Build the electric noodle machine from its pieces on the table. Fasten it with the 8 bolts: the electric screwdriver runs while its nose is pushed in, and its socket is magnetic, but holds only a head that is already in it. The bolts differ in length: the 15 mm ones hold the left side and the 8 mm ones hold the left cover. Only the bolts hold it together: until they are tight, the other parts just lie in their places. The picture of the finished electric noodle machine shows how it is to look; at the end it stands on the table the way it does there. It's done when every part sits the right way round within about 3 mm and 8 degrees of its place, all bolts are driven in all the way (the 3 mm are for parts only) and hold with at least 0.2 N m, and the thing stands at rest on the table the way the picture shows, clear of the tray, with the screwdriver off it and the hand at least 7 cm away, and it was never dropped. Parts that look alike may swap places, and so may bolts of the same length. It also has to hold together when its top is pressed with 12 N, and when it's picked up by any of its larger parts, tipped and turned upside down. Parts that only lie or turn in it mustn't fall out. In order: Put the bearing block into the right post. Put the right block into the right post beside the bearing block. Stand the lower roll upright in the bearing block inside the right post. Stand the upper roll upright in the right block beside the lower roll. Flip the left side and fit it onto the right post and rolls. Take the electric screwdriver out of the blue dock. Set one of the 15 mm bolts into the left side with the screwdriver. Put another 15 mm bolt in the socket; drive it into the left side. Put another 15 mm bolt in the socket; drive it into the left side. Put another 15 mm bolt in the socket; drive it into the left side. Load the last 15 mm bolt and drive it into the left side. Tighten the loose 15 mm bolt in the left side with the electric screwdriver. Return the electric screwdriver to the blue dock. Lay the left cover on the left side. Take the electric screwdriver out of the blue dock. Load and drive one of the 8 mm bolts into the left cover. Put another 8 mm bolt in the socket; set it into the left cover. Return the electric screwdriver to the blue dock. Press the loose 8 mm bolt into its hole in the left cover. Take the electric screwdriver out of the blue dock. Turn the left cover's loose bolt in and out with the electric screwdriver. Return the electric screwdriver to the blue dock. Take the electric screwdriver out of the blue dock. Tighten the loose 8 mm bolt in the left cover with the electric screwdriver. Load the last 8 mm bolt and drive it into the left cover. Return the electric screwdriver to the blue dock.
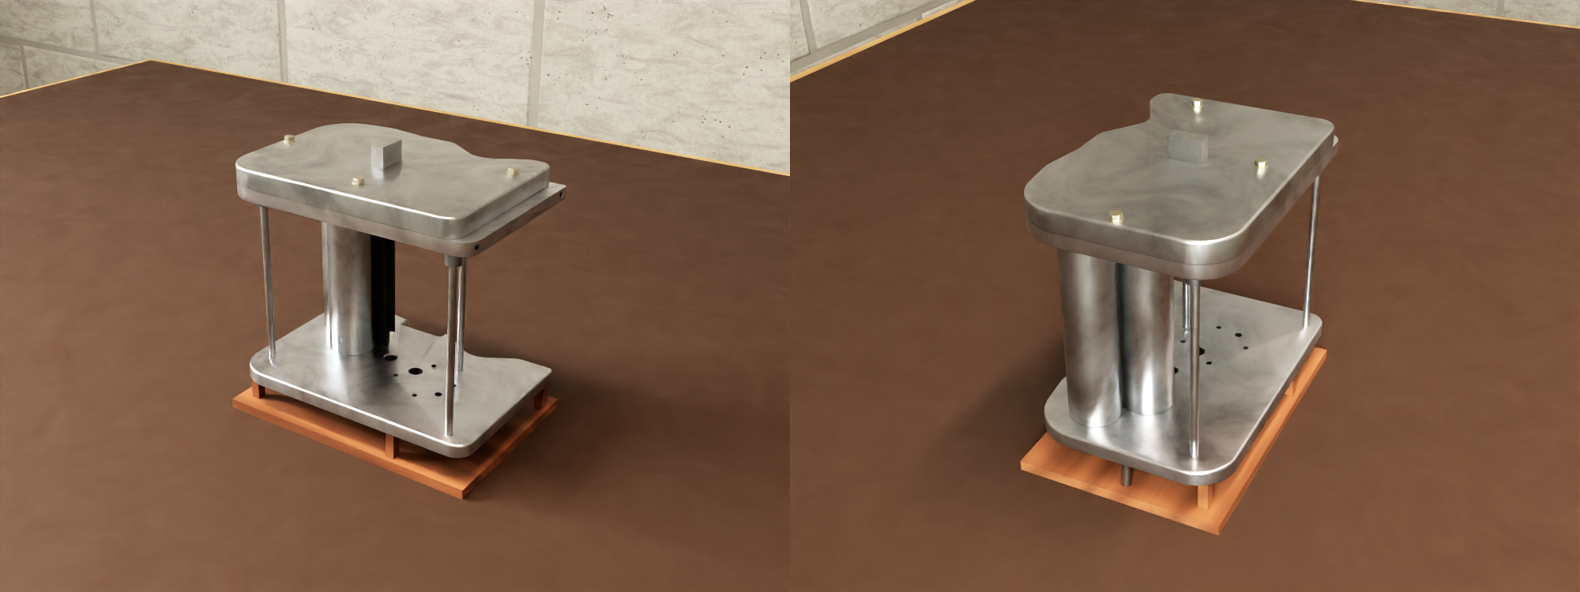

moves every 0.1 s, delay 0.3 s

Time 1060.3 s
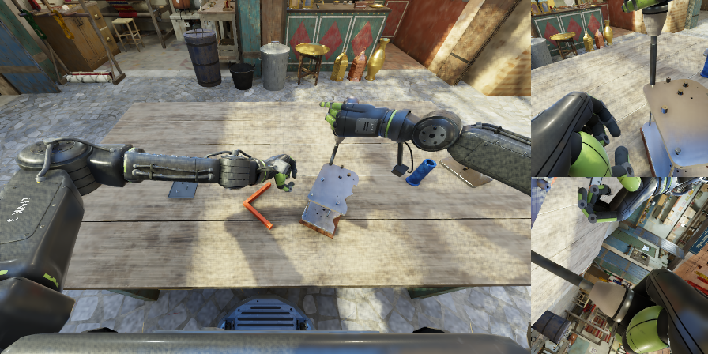C550 R548576365485528595402505483000t515542622i521548625m504545622r488547622l473589609e628558268 L522613337556582494468514406005t518468606i518439608m506457574r490459566l479460559e412564307 E500550

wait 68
R499500498 Lt500495500i501505500
R499503499
R499504499 Li501505500
R499504499 Li500505500
R499504499 Lt500499500i500505500
R499504499 Lt500504500i500505500
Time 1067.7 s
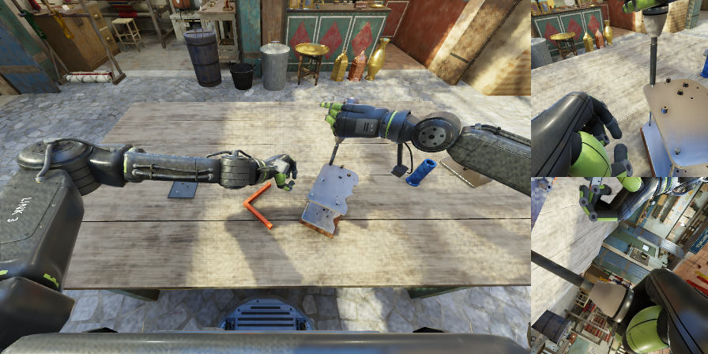C550 R548577365485527595402505483000t515542622i521548625m504545622r488547622l473589609e628558267 L522613337556582494468514406000t518464606i519443608m506457574r490459566l479460559e412564307 E500550

R499504499 Lt500500499i500502499
R499504499 Lt500496497i501504497m500500497r500500497l500500498
R499504499
Lm500500497r500500497l500500497
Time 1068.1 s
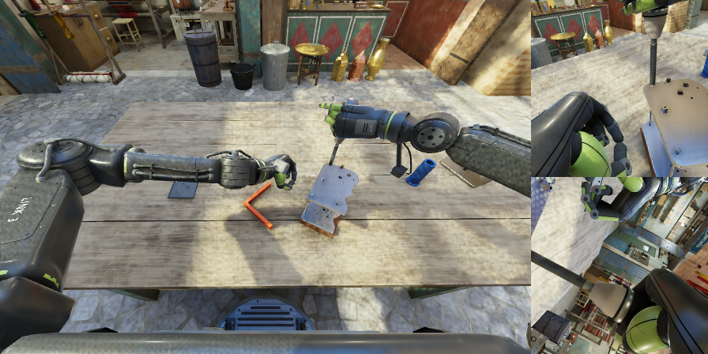C550 R548577365485528595402505483000t515542622i521548625m504545622r488547622l473589609e628558268 L522613337556582494468514406000t518464606i519448608m506457574r490459566l479460559e412564307 E500550

R499504499 Lt500497499i500503499m500500497r500500497
Lm500500497r500500497l501500498
R499504499 Lm500500497r500500497l501499498
Lt501496499m500500497r500500497l500499498
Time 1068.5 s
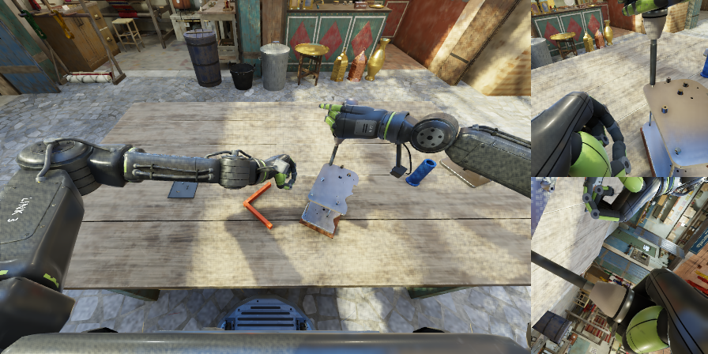C550 R548578365485528595402505483000t514542622i521548625m504545622r488547622l473589609e628558268 L522613337556582494468514406000t518461605i520449606m506457571r490459563l479460557e412564307 E500550

Lm500500497l500500498
Li501503499m500500497r500499497l500500498
R499504498 Lm500500497l500499498
Lm500499498l500499498
